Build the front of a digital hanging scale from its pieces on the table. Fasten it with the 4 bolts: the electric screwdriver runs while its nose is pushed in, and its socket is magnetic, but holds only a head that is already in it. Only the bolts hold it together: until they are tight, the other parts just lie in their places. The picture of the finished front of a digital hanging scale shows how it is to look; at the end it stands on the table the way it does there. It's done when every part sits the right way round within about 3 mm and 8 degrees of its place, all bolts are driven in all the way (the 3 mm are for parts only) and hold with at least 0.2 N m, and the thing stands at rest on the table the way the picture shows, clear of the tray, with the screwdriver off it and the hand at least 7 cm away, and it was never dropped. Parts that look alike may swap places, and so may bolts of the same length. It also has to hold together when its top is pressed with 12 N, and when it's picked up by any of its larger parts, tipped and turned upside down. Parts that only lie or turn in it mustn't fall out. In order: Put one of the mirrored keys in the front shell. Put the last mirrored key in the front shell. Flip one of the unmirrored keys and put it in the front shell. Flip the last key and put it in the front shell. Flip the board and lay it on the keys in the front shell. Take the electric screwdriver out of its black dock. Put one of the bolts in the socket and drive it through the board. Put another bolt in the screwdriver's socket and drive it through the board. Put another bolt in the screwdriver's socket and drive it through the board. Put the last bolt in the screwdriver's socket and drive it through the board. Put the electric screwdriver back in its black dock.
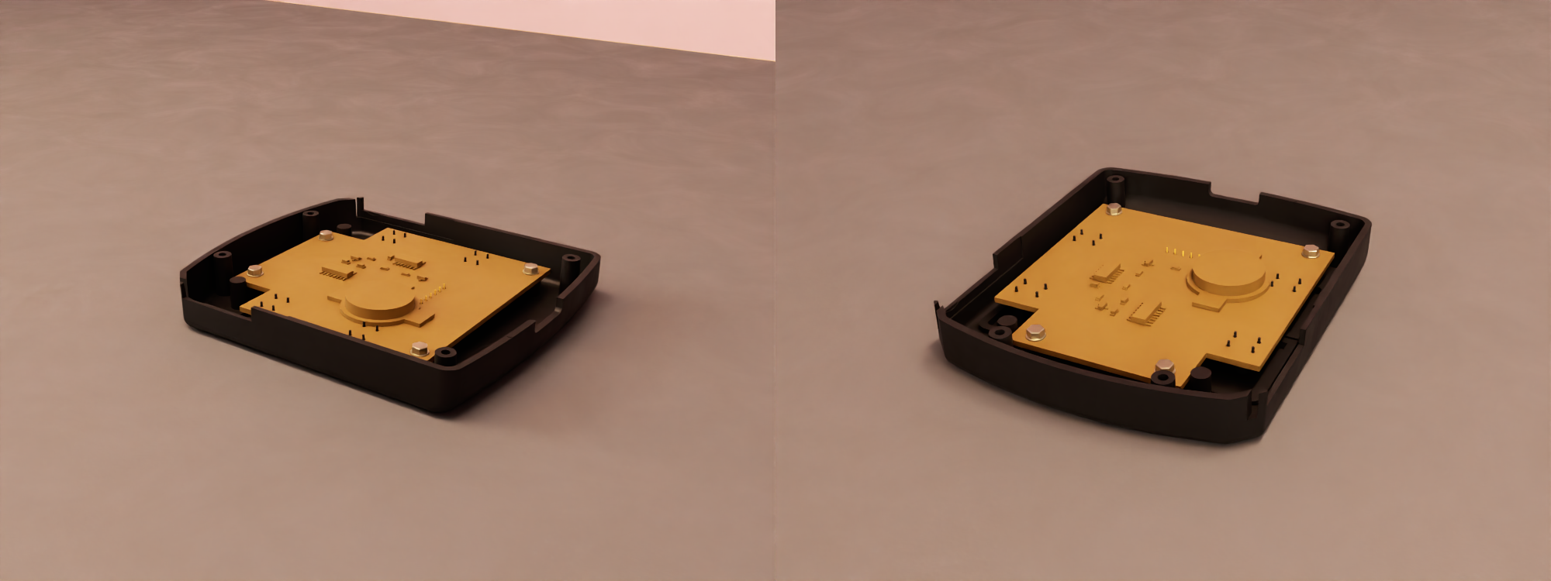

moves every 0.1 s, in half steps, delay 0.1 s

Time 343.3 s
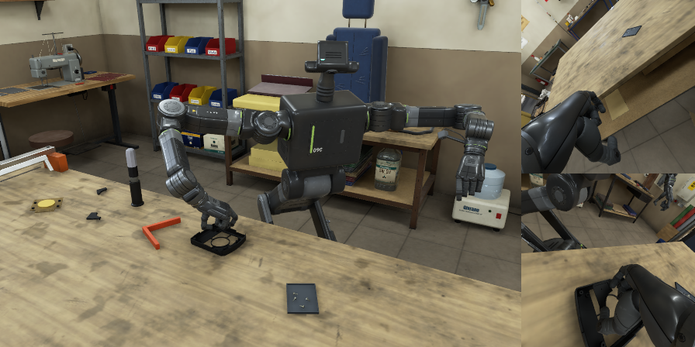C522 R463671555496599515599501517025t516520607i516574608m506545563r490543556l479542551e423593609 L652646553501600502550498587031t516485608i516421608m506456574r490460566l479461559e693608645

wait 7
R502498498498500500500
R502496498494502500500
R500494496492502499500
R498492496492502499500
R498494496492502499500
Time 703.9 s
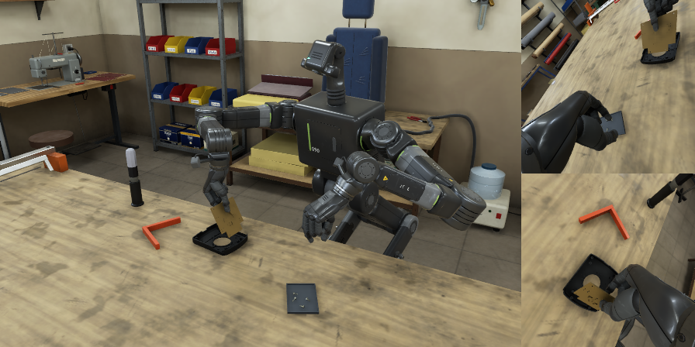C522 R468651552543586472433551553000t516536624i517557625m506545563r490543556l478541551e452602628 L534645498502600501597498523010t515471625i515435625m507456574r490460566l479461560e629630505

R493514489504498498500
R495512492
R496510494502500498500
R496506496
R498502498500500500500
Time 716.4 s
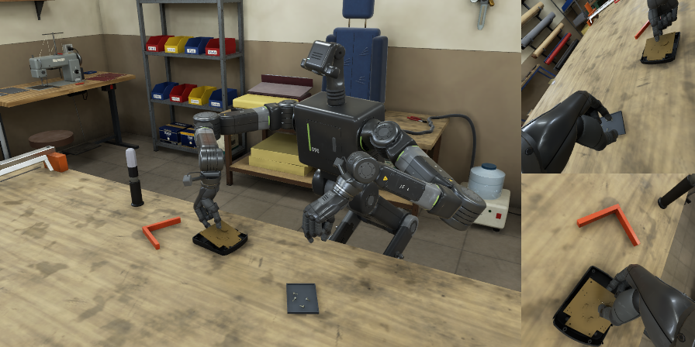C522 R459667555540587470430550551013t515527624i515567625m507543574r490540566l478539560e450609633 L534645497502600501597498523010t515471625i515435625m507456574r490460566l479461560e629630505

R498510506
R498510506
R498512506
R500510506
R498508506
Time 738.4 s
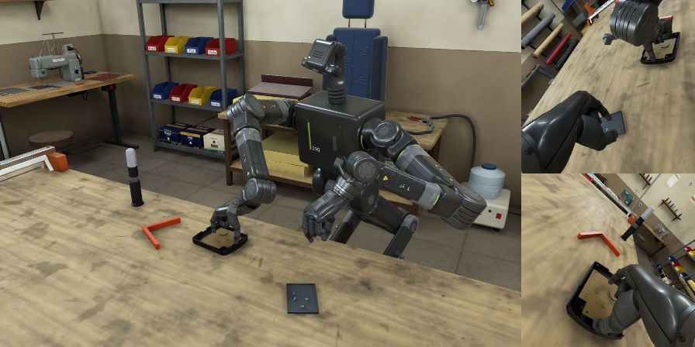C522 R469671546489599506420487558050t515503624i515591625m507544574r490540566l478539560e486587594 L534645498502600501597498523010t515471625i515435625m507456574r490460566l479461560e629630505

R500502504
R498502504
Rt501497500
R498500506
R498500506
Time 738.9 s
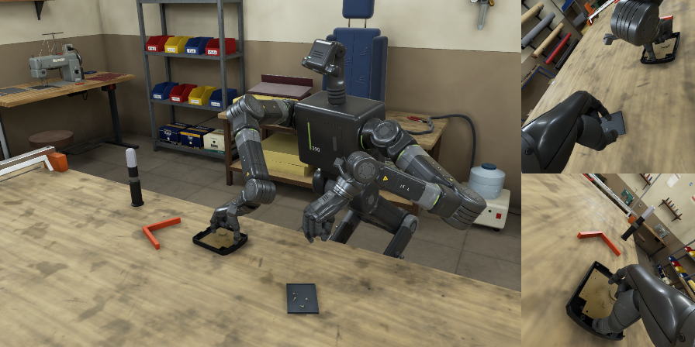C522 R469671547489599506419487558050t516502624i515591625m507544574r490540566l478539560e486587594 L534645497502600501597498523010t515471625i515435625m507456574r490460566l479461560e629630505

R498500506t500499500
R498500506t499501500
R498500506t499502500
R498502506
hold
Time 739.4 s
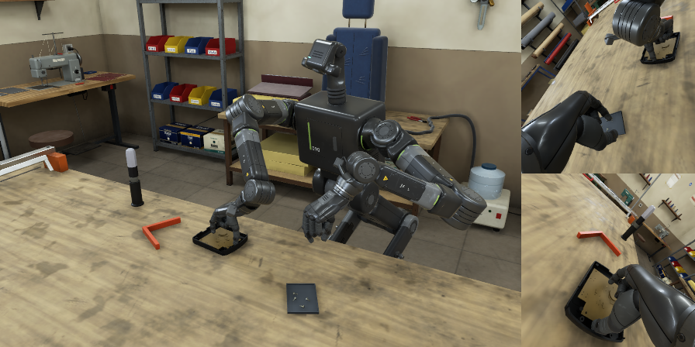C522 R468672547489599506419487558052t516501624i515591625m507544574r490540566l478539560e485587594 L534645497502600501597498523010t515471625i515435625m507456574r490460566l479461560e629630505

R500502504
hold
hold
R500498502t499501500
Rt499502500
Re428594529
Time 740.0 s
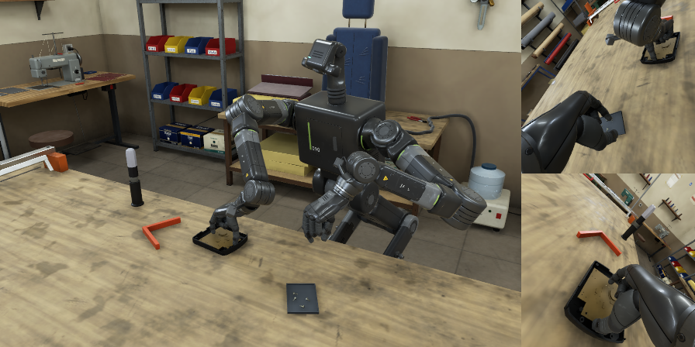C522 R468672548489599506419487558051t515502624i515591625m507544574r490540566l478539560e485587594 L534645497502600501597498523010t515471625i515435625m507456574r490460566l479461560e629630505

hold
hold
Rt501500500
hold
hold
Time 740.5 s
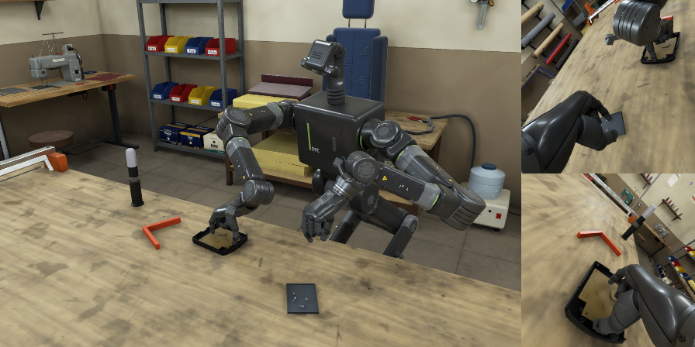C522 R468672548489599506420487558050t514502624i515591625m507544574r490540566l478539560e476598599 L533645498502600501597498523010t515471625i516435625m507456574r490460566l479461560e628630505

hold
hold
R500494502
R500486504t500502500i500499500e496502502
R500476504500500498500t500507500i500493500
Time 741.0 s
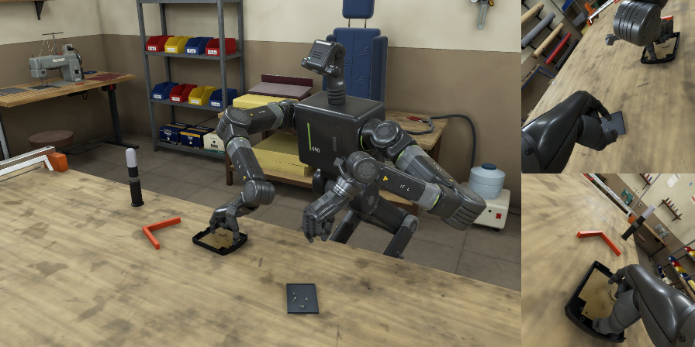C522 R468672548489599506420487558050t515503624i515591625m507544574r490540566l478539560e476598598 L534645497502600501597498523010t515471625i515435625m507456574r490460566l479461560e628630505

R500470506498500498500t500513500i500488500e485498511
R497470512493500491500t500512500i500488500e472498524
R497476520489500485500t500511500i500488500
R494480526485502479500t500509500i500488500e457482545
R496486524484500477500t500509500i500490500
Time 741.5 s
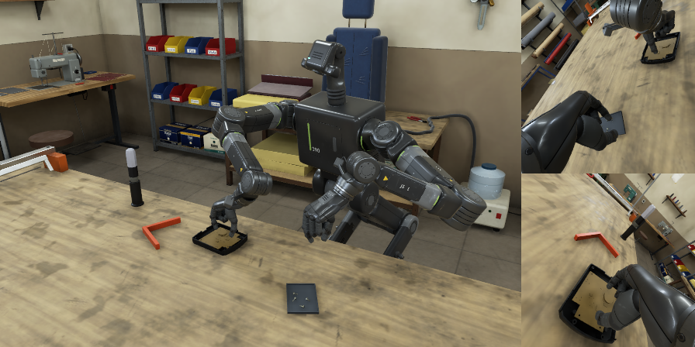C522 R468667549492600504419491558031t515515624i515578625m507544574r490540566l478539560e470597604 L534645497501600501597498523010t515471625i515435625m507456574r490460566l479461560e629630505

R494486524482500477500t500508500
R494486526482500477500t500504499i501493498r500500499
R494488526485500479500t501518495i503479494m500500498r500500497l501500498
R497490520489500483500t503529489i505470487m500500497
R499494512493500489500t503524491i504478490m500500497r500500497l501501497
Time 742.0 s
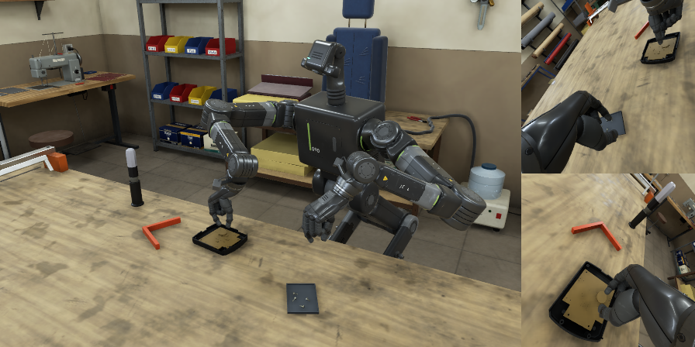C522 R467664554512599489420516558006t515530623i516559623m507544573r490540565l479539559e460594616 L533645498501600501597498523010t515471625i515435625m507456574r490460566l479461560e629630505

R499496508t499488504i497517505m500500502r500500502l500500501
Rm500500502r500500502
Rm500500502
R500498502m499500501r500500501l500500501
hold
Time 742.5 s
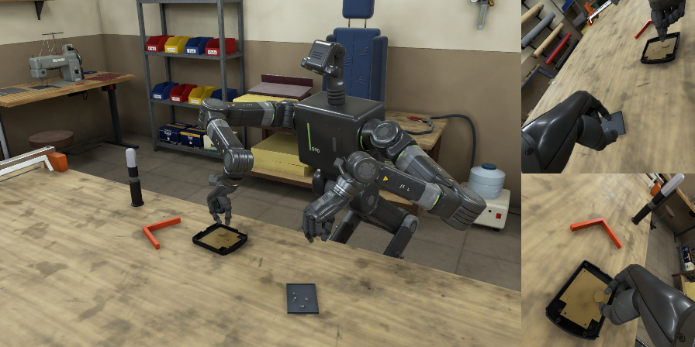C522 R467663556517598486421522557010t515529624i515565625m507544573r490540565l479539559e457595620 L534645497502600501597498523010t515471625i515435625m507456574r490460566l479461560e629630505

Rm500500501
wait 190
Rt500498500i500503501m500500501
Rt500488502i500514502m499499513r500499506l500500502
Rt500474502i502526502m498514536r499503529l501497517
Rt500467499i502531499m496546547r498531552l498515542
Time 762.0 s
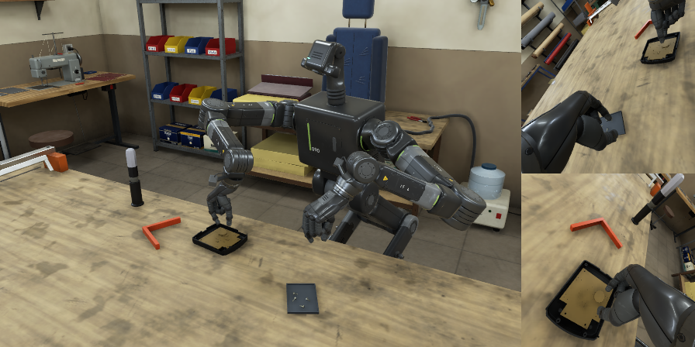C522 R467663556517598486421522557024t515520626i515576627m506542584r490539570l479539561e457595620 L534645497502600501597498523010t515471625i515435625m507456574r490460566l479461560e629630505

Rt500473496i505524496m498560533r498558546l494550544
Ri505513497m500539513r499557523l491561523
Rm501522500r500531504l494545500
Rr500516498l499521493
Rl501509496
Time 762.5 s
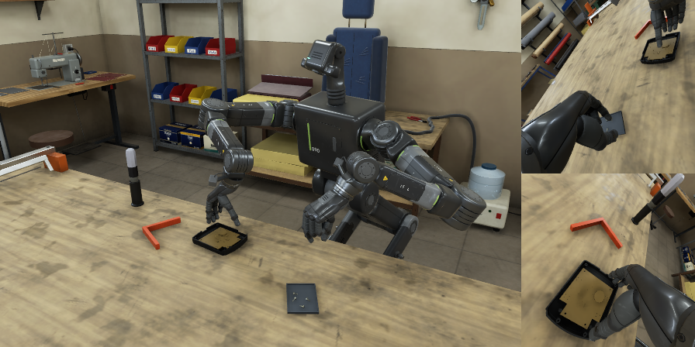C522 R467663556517598486421522557096t515488623i521606624m504603626r488600623l471599605e457595620 L534645497502600501597498523010t515471625i515435625m507456574r490460566l479461560e629630505

hold
hold
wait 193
R500496502
R500490502
R500480502500498500500
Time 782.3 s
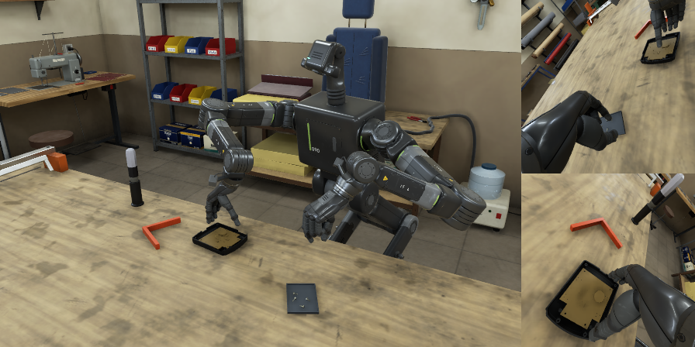C522 R467663556517598486421522557096t515488623i521606624m504606625r488606621l472604602e457595620 L534645497502600501597498523010t515471625i515435625m507456574r490460566l479461560e629630505

R498466506500492502500
R493456514502484504500
R487446521501472508500e494460528
R482440529503462510500
R475438538503452514500
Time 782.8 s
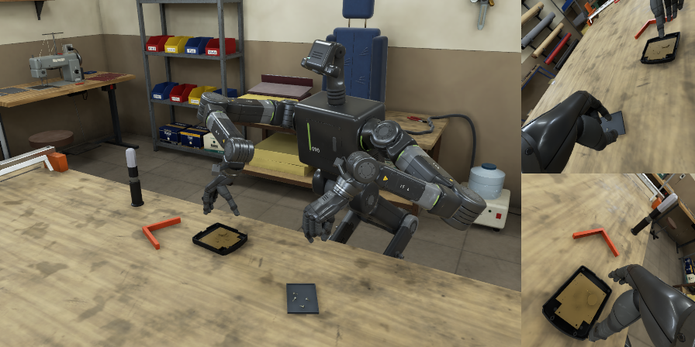C522 R465654558515598489413518546096t515488623i521606624m504606625r488606621l472604602e457590623 L534645497502600501597498523010t515471625i515435625m507456574r490460566l479461560e629630505

R473444544503446516500
R471444548503440516500
R473446546505442516500
R477452541505450514500e489468569
R482458533503458512500
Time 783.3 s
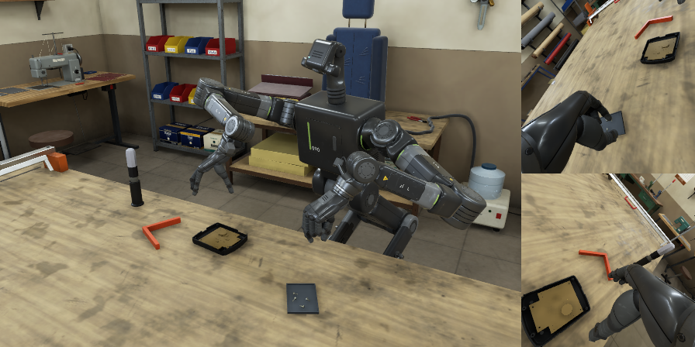C522 R458641568505600497400505503096t515487623i521606624m504606625r488606621l472604602e453580639 L533645498502600501597498523010t515471625i515435625m507456574r490460566l479461560e629630506

R486470523501470508500
R491478515502480506500
R495490508502490502500
hold
hold
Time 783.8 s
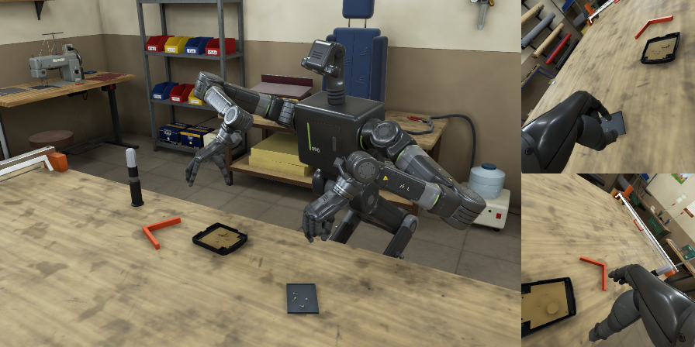C522 R455636572500600500401500483096t515487623i521606624m504606625r488606621l472604602e452576648 L534645498501600501597498523010t515471625i515435625m507456574r490460566l479461560e629630505

hold
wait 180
R498498502498496500500
R496498498498488500500
R494498494500476500500
R491498487500464500500
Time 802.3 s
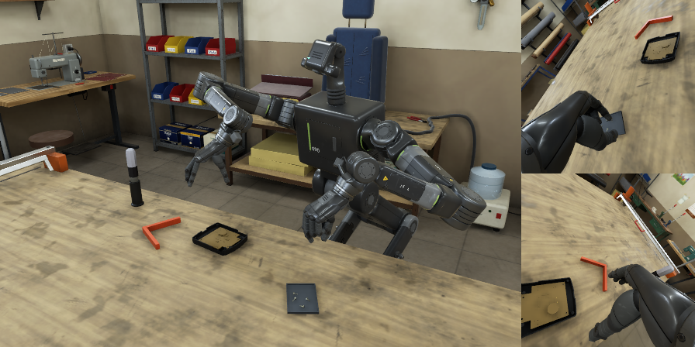C522 R455636572500600499402500481096t515487623i521606624m504606625r488606621l472604602e451577649 L534645497502600501597498523010t515471625i515435625m507456574r490460566l479461560e629630505

R487498483500454500500
R483498481498444500500e489514537
R481498479498438500500 Le498502500
R481496479498436500500e492518536
R484504477500436500500
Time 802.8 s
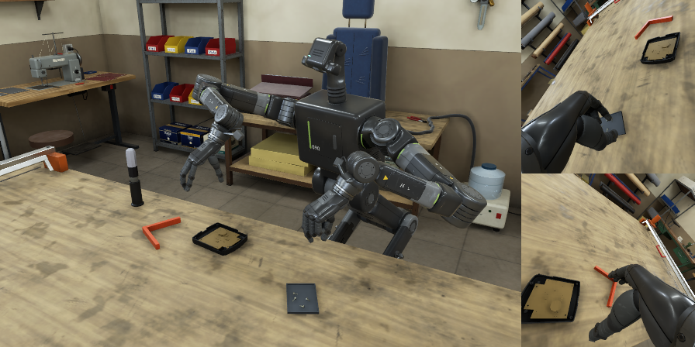C522 R452635567501600499417500445096t515487623i521606624m504606625r488606621l472604602e449580656 L533645497501600501597499523010t515471625i515435625m507456574r490460566l479461560e629629506

R482490475498438500500
R483496481494444496500
R481494487489454491500
R478492497479468485500
R478490506472484476500
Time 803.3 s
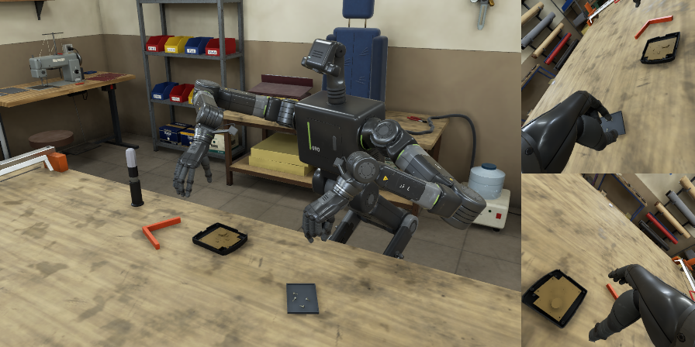C522 R447635562504600498452500412096t515487623i521606624m504606625r488606621l472604602e447586662 L534645497502600501597498523010t515471625i515435625m507456574r490460566l479461560e629630506

R475490518466500468500
R474490524461510461500
R474490528457516457500e505546577
R474490530457518455500
R476492530457518455500
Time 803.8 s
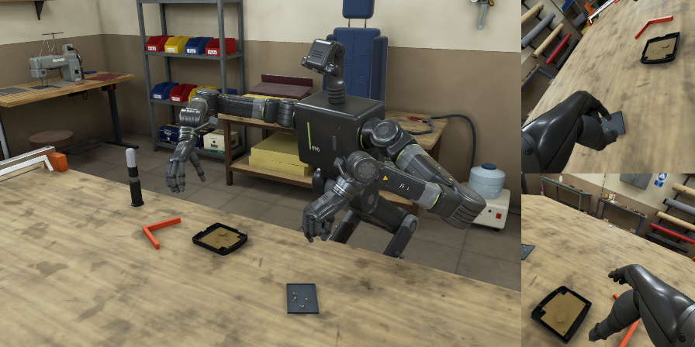C522 R442633564529591470452487413096t515487623i521606624m504606625r488606621l472604602e447597678 L533645498502600501597498523010t515471625i515435625m507456574r490460566l479461560e629630506

R478494529457516455500
R478496527457516455500
R478496527457518455500
R480494527457518455500
R482496525459518455500
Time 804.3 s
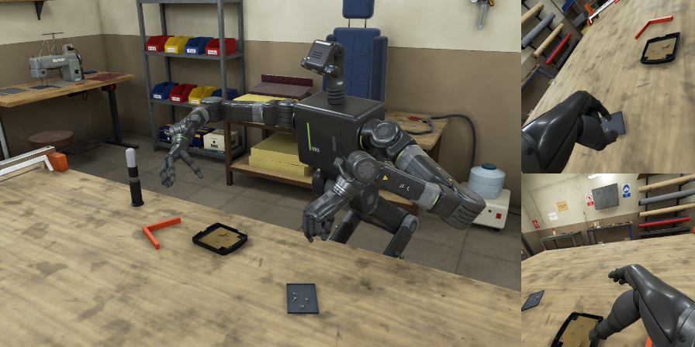C522 R437632570551559437434479428096t515487623i521606624m504606625r488606621l472604602e450609692 L533645498502600501597498523010t515471625i515435625m507456574r490460566l479461560e629630505

R482496523459516457500
R487498521461516459500
R488498525463514461500
R490496535466514466500
R488498553472514470500
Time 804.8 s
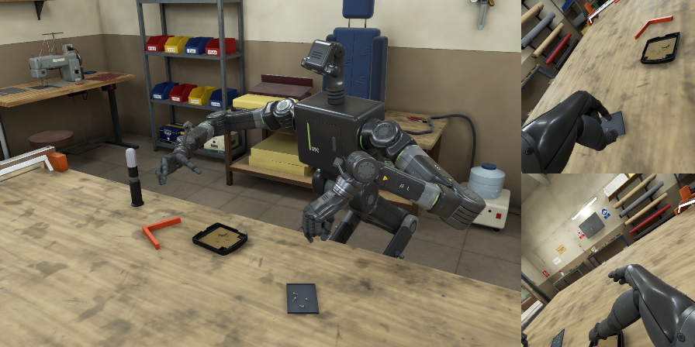C522 R433630574554520418420483443096t515487623i521606624m504606625r488606621l472604602e456627699 L533645498502600501597498523010t515471625i515435625m507456574r490460566l479461560e629630505

R487498573479514479500
R486498589487512487500
R483498603492510493500e564526564
R480500611498510498500e568522563
R476504611500508500500e569528553
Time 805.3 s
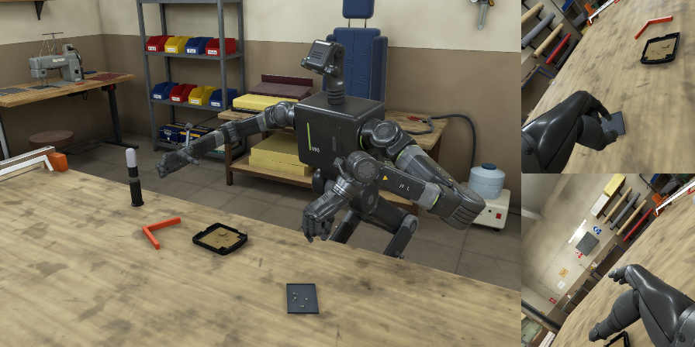C522 R429629592544495411411489456096t515487623i521606624m504606625r488606621l472604602e469639711 L533645498501600501597498523010t515471625i515435625m507456574r490460566l479461560e629630505

R471504608500508500500e567536541
R467506606498510500500e566544527
R465506604500510500500e563552512
R461508600500510500500e552554500
R453512597500510500500
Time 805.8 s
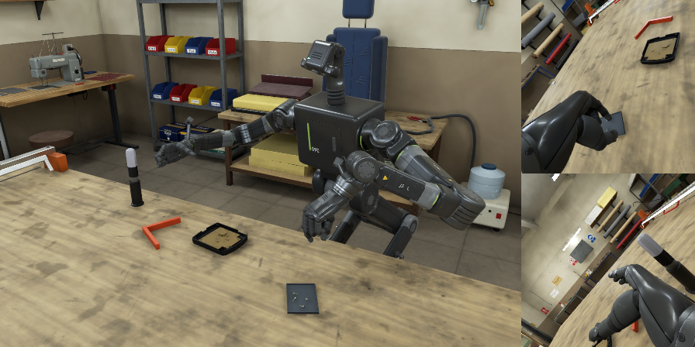C522 R422630618536495407407489465096t515487623i521606624m504606625r488606621l472604602e485647721 L533645498501600501597498523010t515471625i515435625m507456574r490460566l479461560e628630505

R443516594500510500500
R436514588500508500500
R430512583500508500500e487514479
R425510577500508500500
R423510573500510500500
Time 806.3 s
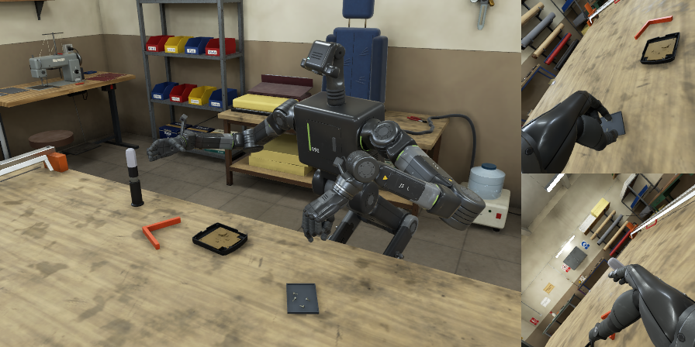C522 R408634640528495404405489472096t515487623i521606624m504606625r488606621l472604602e489653719 L533645498501600501597498523010t515471625i515435625m507456574r490460566l479461560e628630505

R420510563500510500500
R416508550500510500500
R412506532500510500500
R403506511500512500500
R405508486500512500500
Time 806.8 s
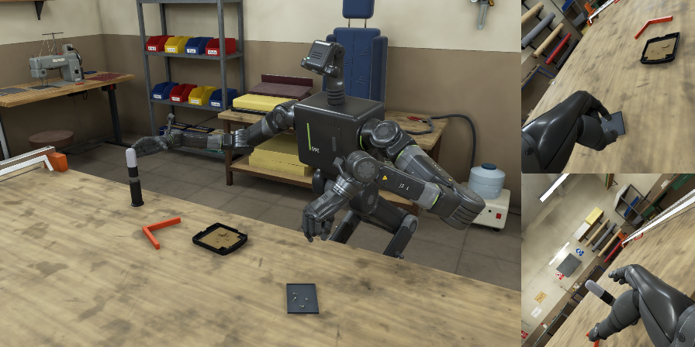C522 R388636654521495402403489479096t515487623i521606624m504606625r488606621l472604602e478651712 L533645498502600501597498523010t515471625i515435625m507456574r490460566l479461560e628630505

R413508460502512500500
R428506443502512500500
R440504436500512500500
R454502441500510500500
R469502452
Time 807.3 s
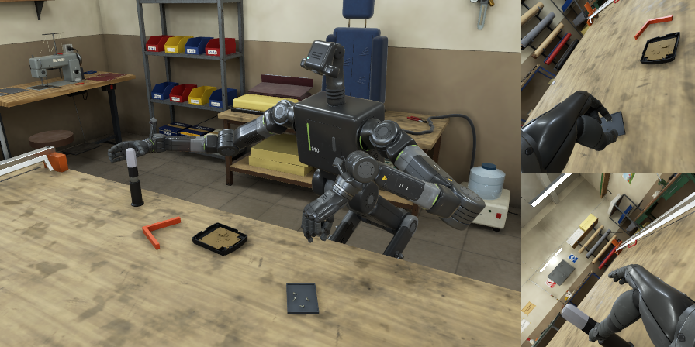C522 R369638647514495401401489487096t515487623i521606624m504606625r488606621l472604602e463647696 L533645498502600501597498523010t515471625i515435625m507456574r490460566l479461560e628630505

R482500471
R493498485
hold
hold
hold
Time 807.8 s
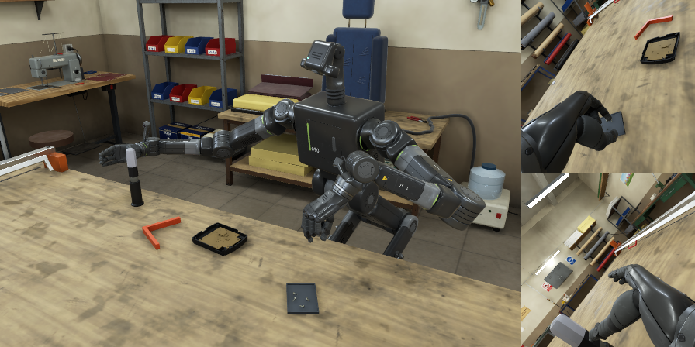C522 R363639639510495401401489490096t515487623i521606624m504606625r488606621l472604602e460646689 L533645498502600501597498523010t515471625i515435625m507456574r490460566l479461560e628630505

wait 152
R506496494
R515492487e513508519
R530486474
R547480463
R558476450
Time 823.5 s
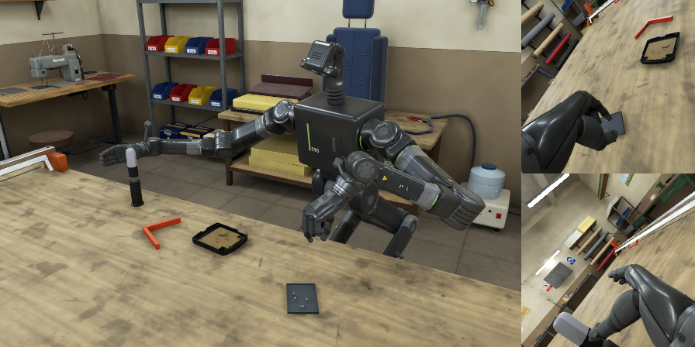C522 R365638637510495401401489490096t515487623i521606624m504606625r488606621l472604602e462648692 L533645498502600501597498523010t515471625i515435625m507456574r490460566l479461560e628631505

R560476442
R553482433
R541492431
R533498430
R529502432500500500500
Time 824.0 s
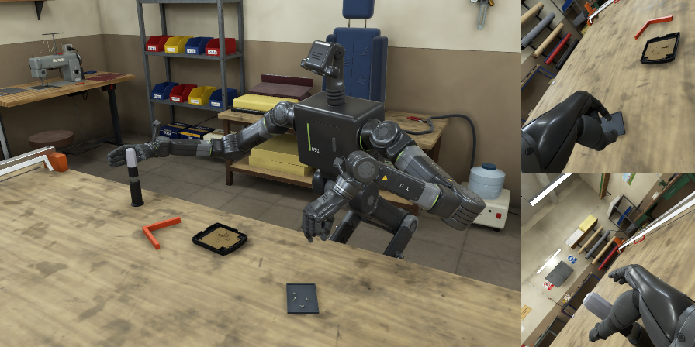C522 R377634622510495401401489491096t515487623i521606624m504606625r488606621l472604602e468653698 L533645498502600501597498523010t515471625i515435625m507456574r490460566l479461560e628631505

R522498441e497500490
R513498449
R507496458
R506498464
R506498476
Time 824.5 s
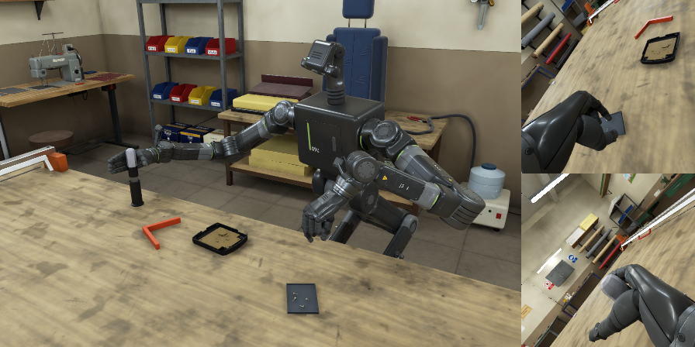C522 R381635608510495401401489491096t515487623i521606624m504606625r488606621l472604602e467654695 L533645498502600501597498523010t515471625i515435625m507456574r490460566l479461560e628630505

R505498488
R504498496
R502498498
hold
hold
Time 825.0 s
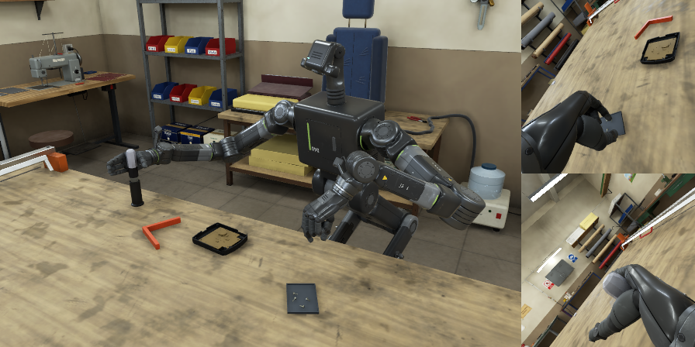C522 R381635605510495401401489491096t515487623i521606624m504606625r488606621l472604602e467654694 L533645498502600501597498523010t515471625i515435625m507456574r490460566l479461560e628630505

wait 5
Ri500499500
Rt503508503i500483503m500494501r500499500
Rt510531504i500450493m501465495r500479502l500493504
Rt514556495i499437465m501438468r501442485l503463506
Rt515561481i499459440m501446446r502434453l506436486
